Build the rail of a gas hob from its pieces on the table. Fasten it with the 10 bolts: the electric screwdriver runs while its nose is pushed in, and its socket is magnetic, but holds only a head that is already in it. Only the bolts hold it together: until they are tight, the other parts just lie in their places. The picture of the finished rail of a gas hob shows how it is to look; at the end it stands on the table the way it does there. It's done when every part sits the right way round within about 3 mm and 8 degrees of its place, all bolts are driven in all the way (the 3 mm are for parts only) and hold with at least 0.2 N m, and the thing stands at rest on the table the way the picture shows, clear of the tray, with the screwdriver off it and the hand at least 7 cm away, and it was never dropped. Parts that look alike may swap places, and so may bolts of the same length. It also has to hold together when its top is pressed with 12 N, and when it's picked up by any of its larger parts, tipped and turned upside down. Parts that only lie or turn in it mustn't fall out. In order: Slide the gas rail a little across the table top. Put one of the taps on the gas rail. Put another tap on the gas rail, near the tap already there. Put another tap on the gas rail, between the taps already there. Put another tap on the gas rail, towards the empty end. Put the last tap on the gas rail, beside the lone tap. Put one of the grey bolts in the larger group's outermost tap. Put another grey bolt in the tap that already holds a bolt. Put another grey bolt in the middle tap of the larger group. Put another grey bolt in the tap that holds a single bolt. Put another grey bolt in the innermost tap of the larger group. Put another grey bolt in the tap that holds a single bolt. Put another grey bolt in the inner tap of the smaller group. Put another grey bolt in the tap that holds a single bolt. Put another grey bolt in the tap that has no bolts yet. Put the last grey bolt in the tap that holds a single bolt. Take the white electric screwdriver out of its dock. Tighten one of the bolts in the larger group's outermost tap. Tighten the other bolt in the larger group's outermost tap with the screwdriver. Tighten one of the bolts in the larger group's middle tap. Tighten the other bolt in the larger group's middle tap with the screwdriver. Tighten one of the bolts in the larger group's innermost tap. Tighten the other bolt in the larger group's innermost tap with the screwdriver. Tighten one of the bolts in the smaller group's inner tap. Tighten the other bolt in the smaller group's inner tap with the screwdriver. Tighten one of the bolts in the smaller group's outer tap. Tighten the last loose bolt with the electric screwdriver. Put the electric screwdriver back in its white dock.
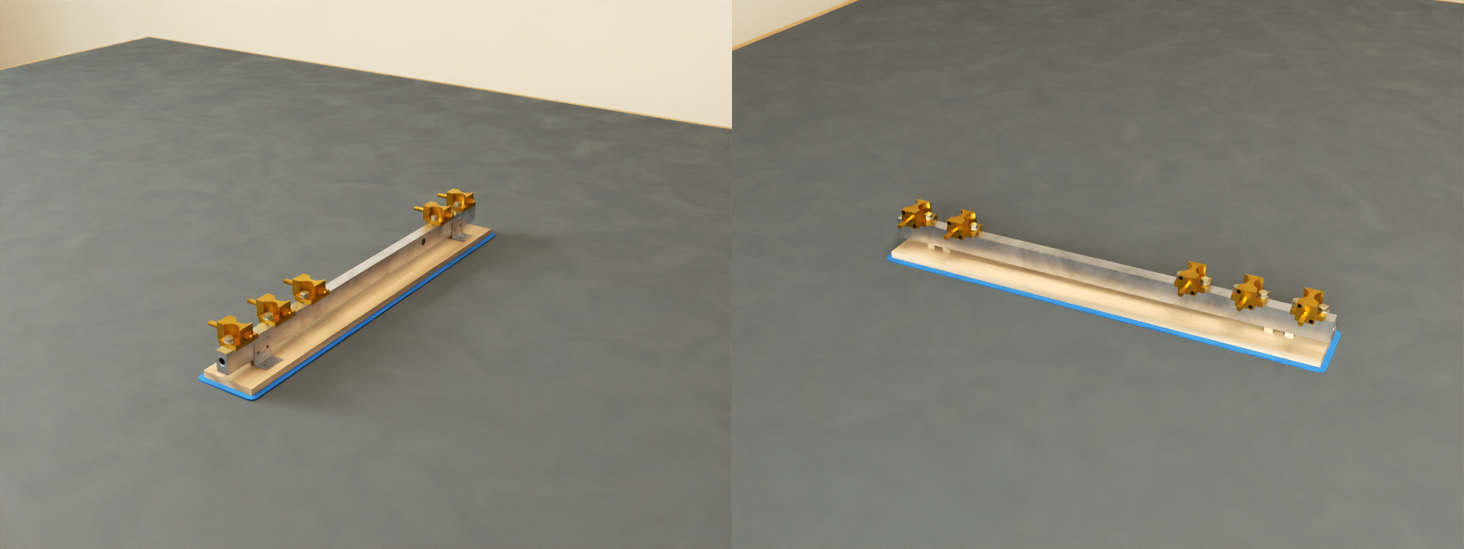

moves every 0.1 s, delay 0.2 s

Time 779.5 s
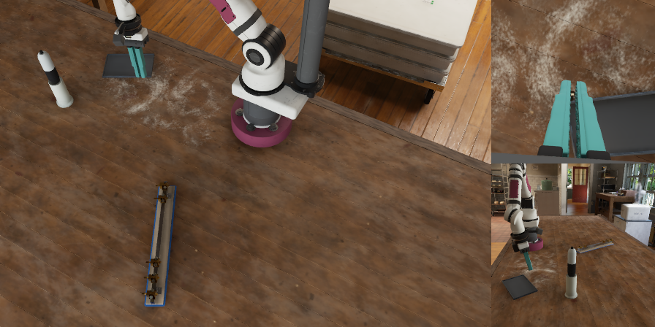C557 R423765496512596473403516515005

R517495452481479491500
R515494454481479491500
R516494454481480491500
R518496453480481492500
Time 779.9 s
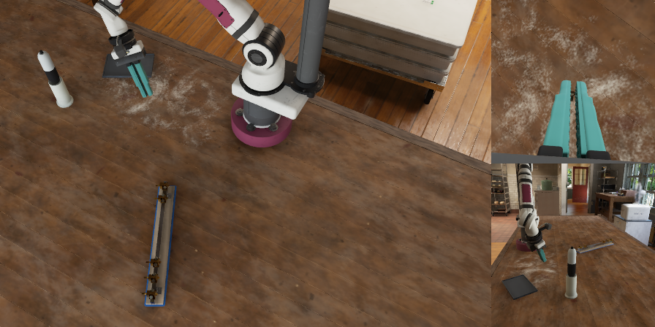C557 R430762475536583458407528476005

R518496453479482492500
R518495453479483491500
R517494453480485491500
R516494454480487492500
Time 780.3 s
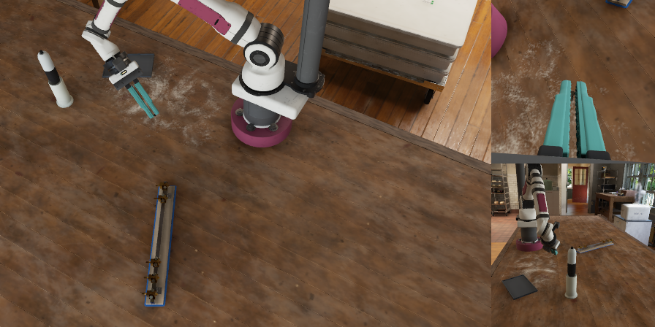C557 R437760455559564451422527443005

R515494454479488492500
R515495454479490492500
R515496455480492492500
R514496458482493492500
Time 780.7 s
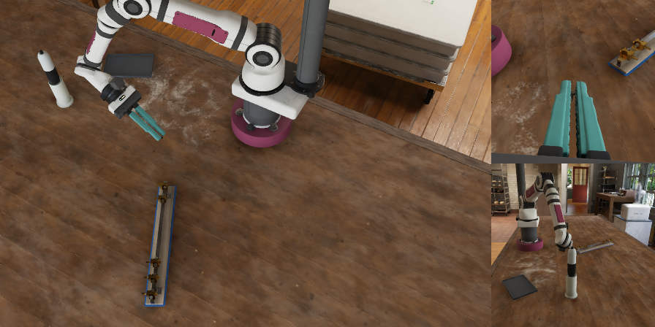C557 R444757435576541449439515422005

R512499466486495493500
R509502477490498495500
R505504488494500498500
R502504495
